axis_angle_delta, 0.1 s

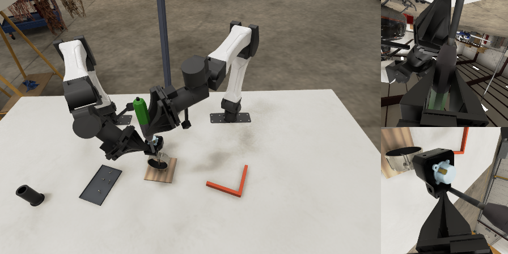R 377 -36 201, 24 67 -70, -3 72 69, 0. L 387 -9 299, 44 -88 -17, 89 45 0, 30. Camera 752 130 717, -66 -3 -75, 0 100 -3

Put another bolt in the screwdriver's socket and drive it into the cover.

right position: 0.0 0.0 0.0; rotation: 0.66 -0.44 0.61 0.2; gripper: 0.1
left gripper: 2.0
